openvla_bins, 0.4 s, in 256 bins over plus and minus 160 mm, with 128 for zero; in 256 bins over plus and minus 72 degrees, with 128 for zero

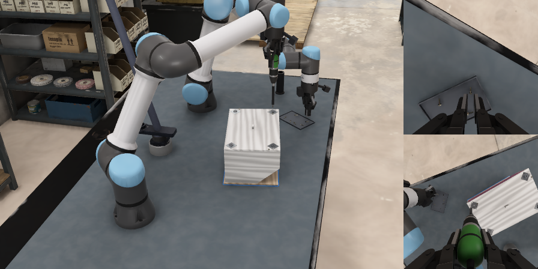R 285 -292 1879, 6 85 52, -60 45 -66, 35. L 485 -109 2170, 5 87 48, 18 47 -87, 11. Camera 1143, -6 -85 -53

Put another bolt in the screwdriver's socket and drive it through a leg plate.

128 128 128 128 128 128 75 130 133 132 128 128 129 32
